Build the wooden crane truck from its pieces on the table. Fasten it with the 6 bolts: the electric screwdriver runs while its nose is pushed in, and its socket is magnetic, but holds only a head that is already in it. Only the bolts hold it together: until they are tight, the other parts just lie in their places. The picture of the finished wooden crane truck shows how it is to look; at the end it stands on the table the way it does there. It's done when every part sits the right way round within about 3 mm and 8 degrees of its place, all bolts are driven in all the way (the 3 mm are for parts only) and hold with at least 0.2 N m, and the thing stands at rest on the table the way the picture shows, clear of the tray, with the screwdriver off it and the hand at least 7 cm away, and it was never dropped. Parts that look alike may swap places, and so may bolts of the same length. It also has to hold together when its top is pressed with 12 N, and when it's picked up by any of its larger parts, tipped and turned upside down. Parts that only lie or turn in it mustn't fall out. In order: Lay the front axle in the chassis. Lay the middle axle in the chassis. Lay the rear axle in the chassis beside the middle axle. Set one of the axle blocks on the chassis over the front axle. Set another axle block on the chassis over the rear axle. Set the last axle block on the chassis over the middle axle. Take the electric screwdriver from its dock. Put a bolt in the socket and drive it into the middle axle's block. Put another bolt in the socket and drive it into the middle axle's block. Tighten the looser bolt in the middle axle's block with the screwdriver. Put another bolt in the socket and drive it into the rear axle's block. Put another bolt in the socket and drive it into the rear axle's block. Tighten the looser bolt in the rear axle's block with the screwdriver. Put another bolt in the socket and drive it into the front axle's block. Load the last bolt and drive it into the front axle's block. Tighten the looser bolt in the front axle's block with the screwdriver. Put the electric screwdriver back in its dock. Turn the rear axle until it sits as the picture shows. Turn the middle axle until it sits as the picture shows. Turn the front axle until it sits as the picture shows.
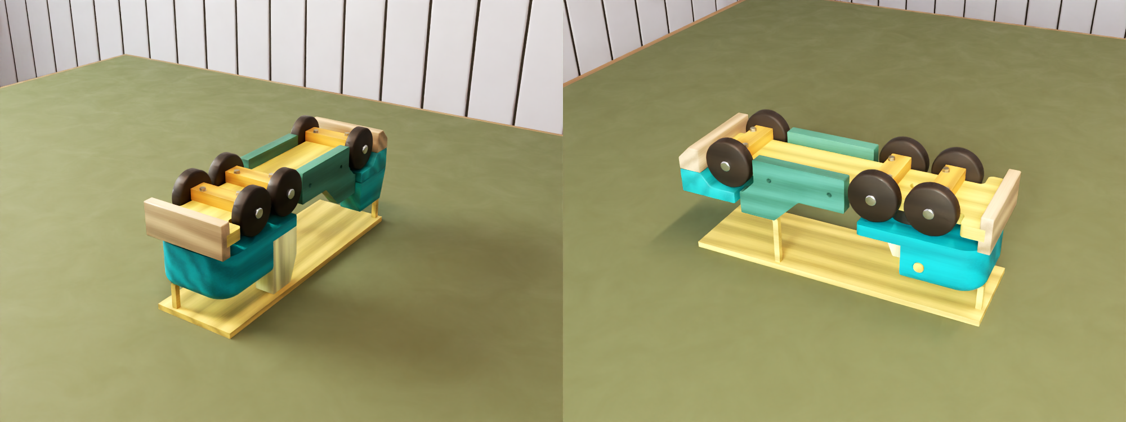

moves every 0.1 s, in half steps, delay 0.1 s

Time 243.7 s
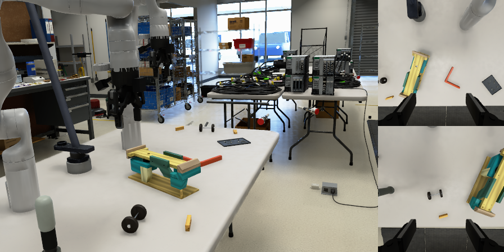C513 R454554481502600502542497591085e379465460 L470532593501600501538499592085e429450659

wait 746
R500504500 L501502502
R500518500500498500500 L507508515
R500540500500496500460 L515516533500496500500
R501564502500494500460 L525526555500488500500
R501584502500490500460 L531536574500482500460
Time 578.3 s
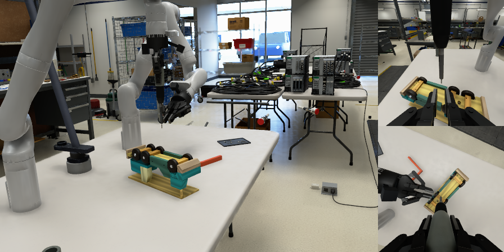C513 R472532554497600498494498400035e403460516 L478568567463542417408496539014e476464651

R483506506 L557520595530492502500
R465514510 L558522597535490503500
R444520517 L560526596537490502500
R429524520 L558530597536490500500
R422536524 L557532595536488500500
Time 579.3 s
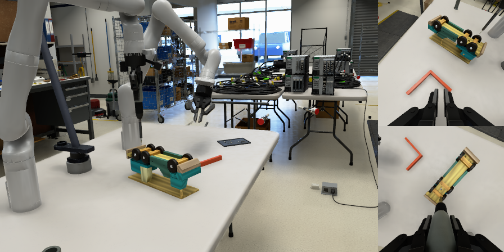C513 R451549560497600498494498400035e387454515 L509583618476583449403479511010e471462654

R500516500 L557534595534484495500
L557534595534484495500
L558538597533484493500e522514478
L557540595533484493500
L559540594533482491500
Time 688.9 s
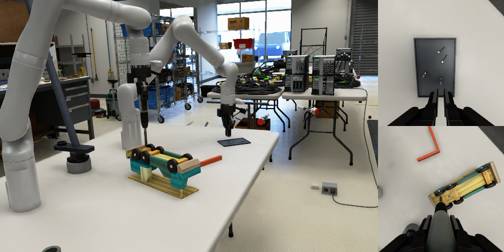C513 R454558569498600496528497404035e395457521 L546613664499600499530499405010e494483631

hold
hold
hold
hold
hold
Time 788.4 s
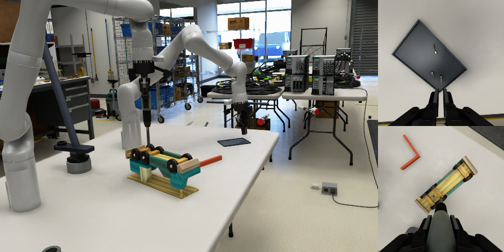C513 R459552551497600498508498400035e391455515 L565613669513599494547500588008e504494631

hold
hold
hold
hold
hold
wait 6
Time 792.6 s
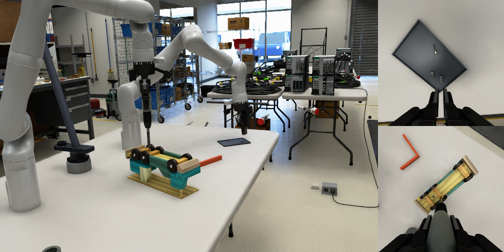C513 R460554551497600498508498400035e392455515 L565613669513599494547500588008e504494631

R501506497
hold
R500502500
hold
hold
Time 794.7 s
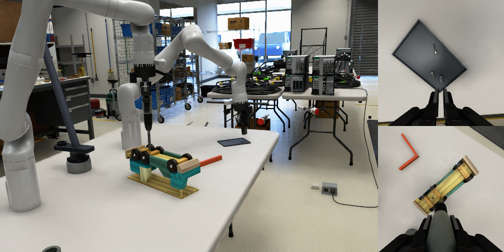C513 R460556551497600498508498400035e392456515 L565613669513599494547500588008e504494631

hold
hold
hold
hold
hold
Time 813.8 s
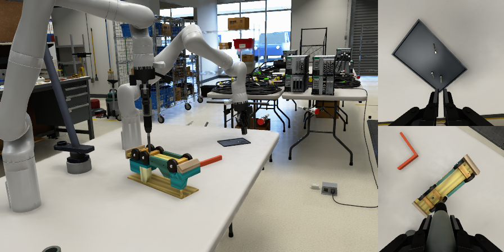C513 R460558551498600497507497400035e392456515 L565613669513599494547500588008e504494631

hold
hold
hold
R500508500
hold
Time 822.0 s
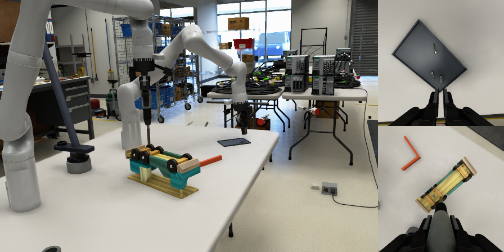C513 R460551551498600498508498400035e391455515 L565613669513599494547500588008e504494631

hold
hold
hold
R500494500
R500488500
R500488500
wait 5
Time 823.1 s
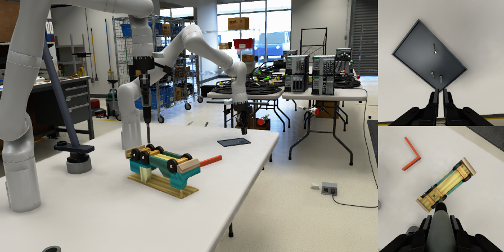C513 R460549551498600498508498400035e390455515 L565613669513599494547500588008e504494631

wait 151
L500512500
L500528500
L498540501
L500536500
L500532500
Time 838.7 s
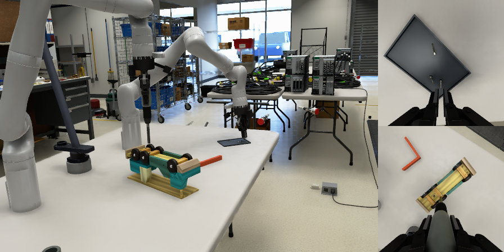C513 R460549551498600498508498400035e390455515 L565620669512599494547500588008e506497631

L500526500
L498516501
L499508498
hold
L500506500500500500495
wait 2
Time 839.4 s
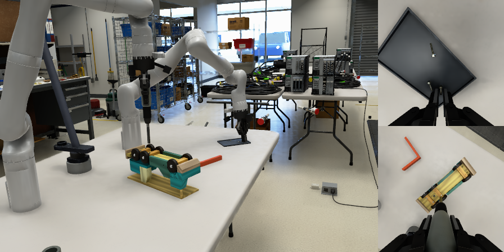C513 R460549551498600498508498400035e390455515 L565623669513599494547500588008e507499632

hold
hold
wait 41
L497504499
R502496499 L497492499
R503492501 L497474499
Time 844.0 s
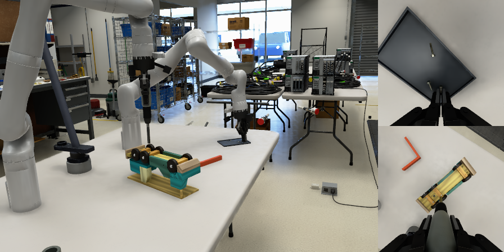C513 R460549551498600498508498400035e390455515 L565623669512599494547500588002e507499632

R504490501 L494456489500506500500
R504488501500502500500 L482450477498514501500
R504486501 L466454461494532502500e463446515
R505484503500504500500 L457458453492550501500e459434541
R505484503500506500500 L456464450489564499500e460434564
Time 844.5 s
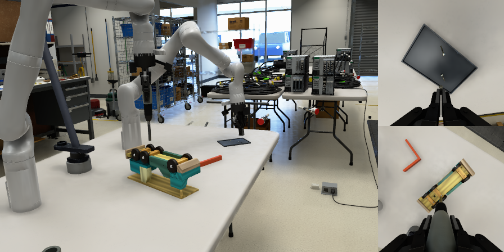C513 R461546551498600498506498400035e391455515 L559611662510599487565503576002e499486635

R507482502500506500500 L456468450489568498500e464440580
R509478501500506500500 L457468453486568496500e467448589
R509476501500506500500 L458470451485568494500e469458591
R509474503500508500500 L458472451485568492500e471468590
R509472503500508500500 L458472451484568489500e473476589
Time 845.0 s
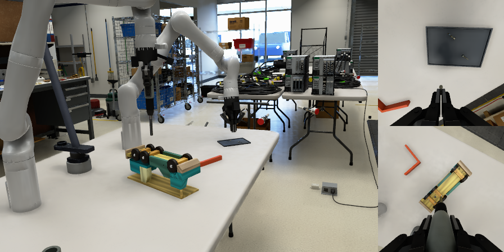C513 R463541552498600498499498400035e392456516 L548603649502596472598504521002e490473657

R509472503500508500500 L457474453481566487500e477484588
R511470502500510500500 L457478453480562486500e481492587
R511472502500510500500 L459478453480560484500e483498586
R511470502500508500500 L458478451478560484500e487506587
R509472503500508500500 L458478451477560482500e492514587
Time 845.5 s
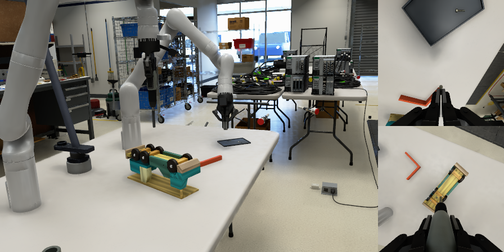C513 R466533552497600498491498400035e395457517 L537597636494590457592489463002e484471680

R509472503500508500500 L459480453477558480500e494522589
R509474501500508500500 L459480455476556479500e496524582
R511474501500508500500 L461480454475554477500
R509476501500508500500 L461480454475552477500
R508478504498508501500 L459482455475552475500e503526547
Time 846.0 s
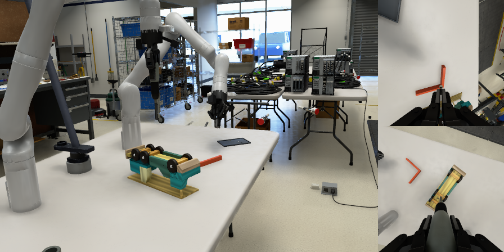C513 R468527553497600499485498401035e397458518 L528592624487582445562463430002e483475695

R508480504500506500500 L461482454474552473500
R509480501500506500500 L461480454473550471500
R508482499500506500500 L459480453470550468500
R507486502500504500500 L457480453470550466500
R506486504500504500500 L456480450467550465500e517554556
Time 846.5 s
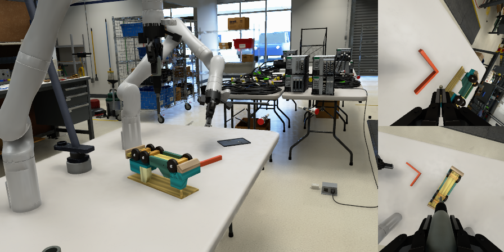C513 R471522553497600499479498402035e401460520 L516586610478571433505432427002e484484709

R507486502500504500500 L457480449466548463500
R505490503500504500500 L458480451466546461500
R504494501 L456478450465544459500
R505496503 L456480451465542459500
R507498502 L456480451463542458500
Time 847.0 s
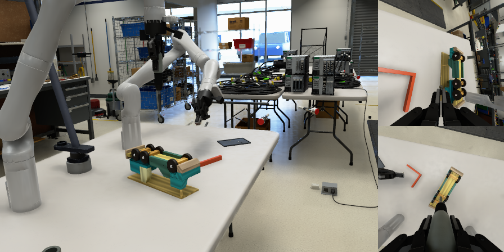C513 R472520554497600499476498403035e403461521 L504580596471558424451423460002e490500721

R504502501500502500500 L456480450462540456500
R502506499 L457482449461536454500
R500510500 L456482450461534454500
R500510500 L456482450461532454500
R500508500 L456482450459530453500
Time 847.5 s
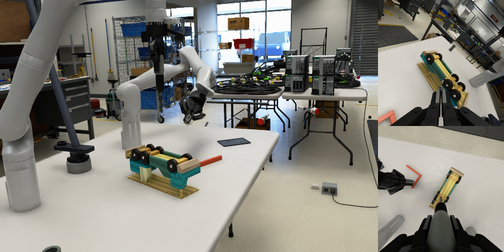C513 R473522554497600499475498403035e403461521 L492574583465543417416447507002e500522725

R500508500 L456482450458528451500
R500510500 L456484450458526451500
R499510498 L452486440462522456500
R499510498 L448488433469516464500
R500508500 L454494433482510479500
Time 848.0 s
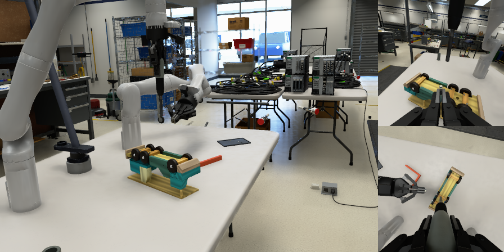C513 R473525554497600499475498403035e403460521 L479569567461527412408493539002e512544718

R498508501 L464504438493502492500
R498506501 L476510449
R500504500 L483510461
L493508479
hold
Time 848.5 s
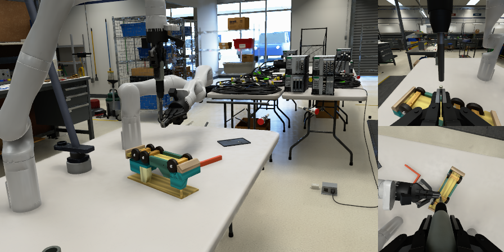C513 R473527554497600499475498403035e402460521 L472571555461526412409498540002e519542704

hold
L503502501500500500500
hold
hold
hold
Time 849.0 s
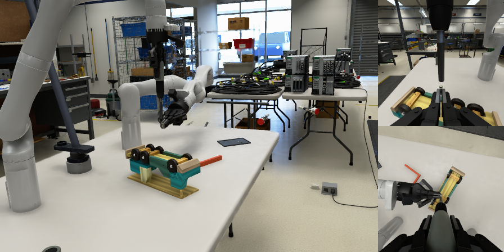C513 R473527554497600499475498403035e402460521 L472571555461526412408498540002e519542704

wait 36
R500500500
R500502500
R500502500
R500502500
R500502500
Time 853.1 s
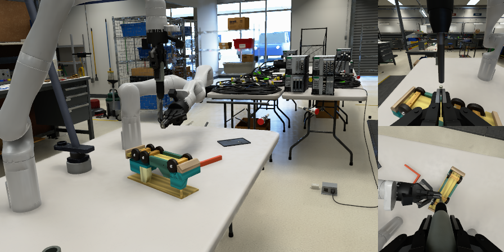C513 R473528554497600499475498403035e402460521 L472571555461526412408498540002e519542704

R500502500 L500498500
R500502500
R500502500
R500502500
R502502499
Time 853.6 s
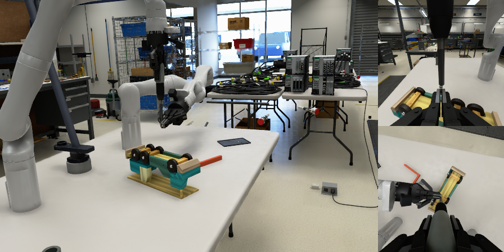C513 R473529554497600499475498403035e402460520 L472571555461526412408498540002e519542704

R502502499
R500502500
R500502500
R500502500
R500502500
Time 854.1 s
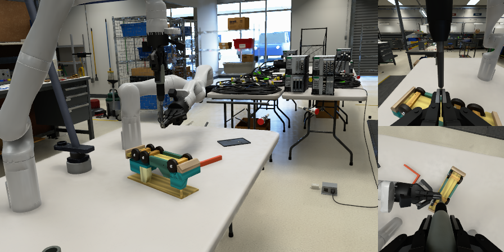C513 R473530554497600499475498403035e402460520 L472571555461526412408498540002e519542704

R500502500
R500502500
hold
R500500500
R500502500
hold
R500502500
hold
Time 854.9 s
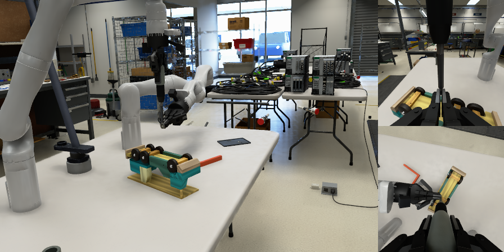C513 R473531554497600499475498403035e402460520 L472571555461526412408498540002e519542704

hold
hold
hold
hold
hold
R500500500
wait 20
L500500500500500500514
L500500500500500500508
hold
hold
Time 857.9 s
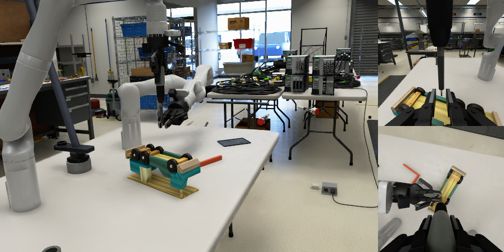C513 R473531554497600499475498403035e402460520 L472571555461526412408498540019e519542704

hold
hold
hold
hold
hold
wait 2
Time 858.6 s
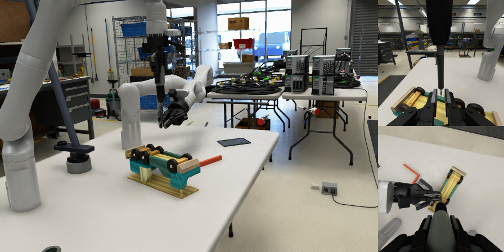C513 R473531554497600499475498403035e402460520 L472571555461526412408498540014e519542704

hold
hold
hold
hold
hold
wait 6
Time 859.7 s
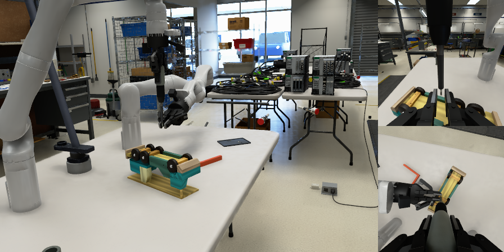C513 R473531554497600499475498403035e402460520 L472571555461526412408498540014e519542704

hold
hold
hold
hold
hold
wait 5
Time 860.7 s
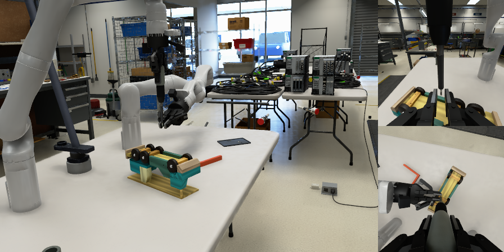C513 R473531554497600499475498403035e402460520 L472571555461526412408498540014e519542704

hold
hold
hold
hold
hold
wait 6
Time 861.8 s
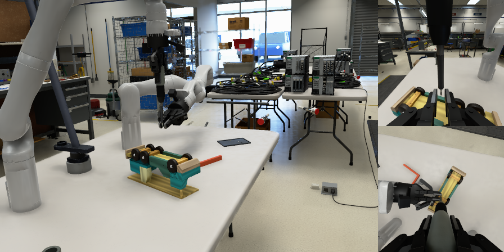C513 R473531554497600499475498403035e402460520 L472571555461526412408498540014e519542704

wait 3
L501498502
L507496515
L515492531
L525492549499500498500
L533492561501502496500
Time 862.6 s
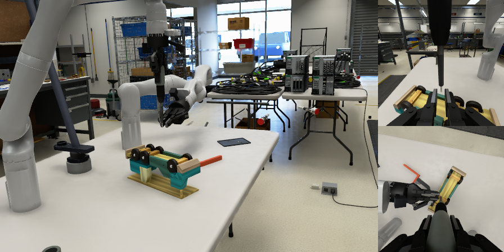C513 R473531554497600499475498403035e402460520 L474570560461526412408498540014e515543711

L548500573505504484500
R498500501 L559508579511506469496
R489510506 L566518583514508459500e455460553
R477524512 L568522583517510456500
R462542519 L568524583518514454500
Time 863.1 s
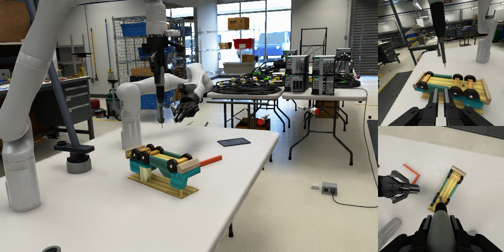C513 R472533554497600499475498403035e400459520 L489572580466541416412517544010e503537728

R455556522 L568524583520516453500
R464564518 L572524581521518455500
R480558509 L571524579521520457500
R494548500 L571526579522520459500
R498536501 L571528579525522460500
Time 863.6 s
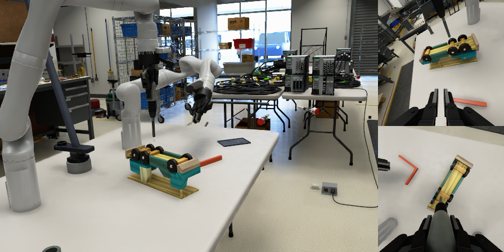C513 R464547558497600498475498403035e395457520 L505578600475564427429539559010e497529733

R500518500 L572528581525524460500e494476496
R500506500 L571526579525526462500
R500498500 L571528579526526464500
L569530580528528465500
L570532582531530466500
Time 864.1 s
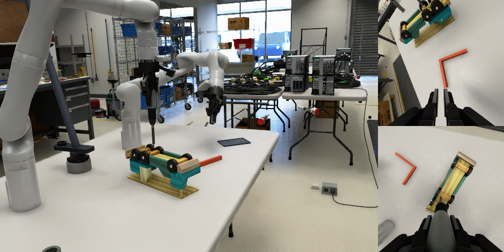C513 R463552559497600499475498403035e395457520 L525587623489585449463544582010e494523733

L571530579529530467500e508484485
L571530579530532469500
L572532581533532472500
L569534580533532474500e513490481
L569536580534532476500
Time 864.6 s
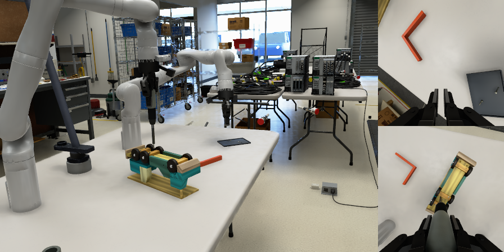C513 R463552559497600499475498403035e395457520 L544595645503597474499526597010e496520730

L569540578533532478500
L565542575530528482500e514506487
L555544562521520489500
L540544543513510494500
L522542522507504496500
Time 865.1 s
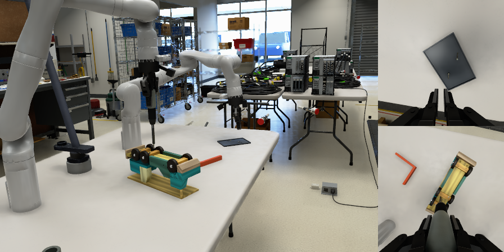C513 R463552559497600499475498403035e395457520 L560606664513599495525502597010e499524728

L507538508e507522502
L502522499
L501508497
hold
hold
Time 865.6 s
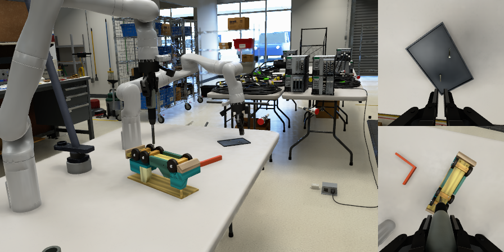C513 R463552559497600499475498403035e395457520 L562613666514599496525500597010e500527728

hold
hold
hold
hold
hold
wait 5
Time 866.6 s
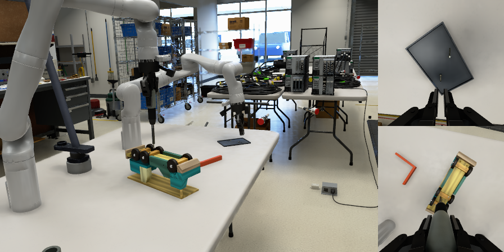C513 R463552559497600499475498403035e395457520 L562613666515599497525500597010e500527728

hold
hold
hold
hold
hold
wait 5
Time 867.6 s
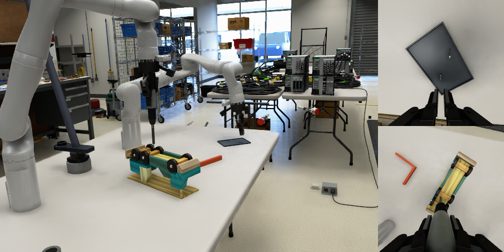C513 R463552559497600499475498403035e395457520 L562613666515599497525500597010e500527728

hold
hold
hold
hold
hold
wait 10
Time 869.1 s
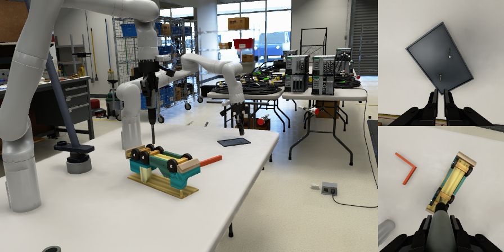C513 R463552559497600499475498403035e395457520 L562613666515599497525500597010e500527728

hold
hold
hold
hold
hold
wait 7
